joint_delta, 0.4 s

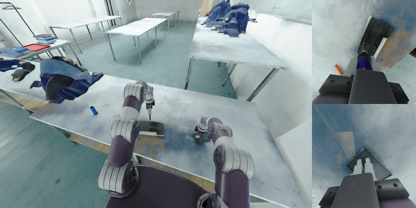R joints 0 66 36 36 0 42 -86, 563 -189 27, 0 0 -100, 100 -7 0, 12. L joints 8 57 -1 76 0 48 -75, 568 260 203, 0 0 -100, -92 -39 0, 37. Torso joints 771. Base. Camera 22 26 889, 67 22 -71, 31 -95 0

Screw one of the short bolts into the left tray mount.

R500508496495499501506500 L500499500500500501500463 B500500500
